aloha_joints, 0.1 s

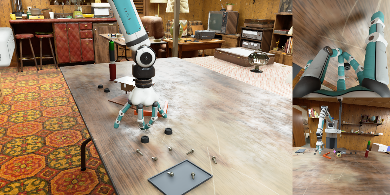R joints 11 55 102 0 23 80, 557 -93 24, 0 0 -100, -1 -100 0, 5, tips 0 -9 145, 102 -33 139, 6 9 146, -6 9 146, -93 -30 143. Torso joints 755. Base. Camera 230 -858 437, 38 86 -35, 92 -40 0
[0.186, 0.955, 1.788, -0.005, 0.396, 1.401, 0.03, 0.000, -0.009, 0.145, 0.102, -0.033, 0.139, 0.006, 0.009, 0.146, -0.006, 0.009, 0.146, -0.093, -0.030, 0.143, 0.755, 0.000, 0.000, 0.000]

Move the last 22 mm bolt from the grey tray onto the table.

[0.183, 0.978, 1.776, -0.010, 0.386, 1.406, 0.00, 0.000, -0.007, 0.143, 0.101, -0.033, 0.139, 0.002, 0.007, 0.144, -0.003, 0.007, 0.144, -0.093, -0.031, 0.143, 0.755, 0.000, 0.000, 0.000]
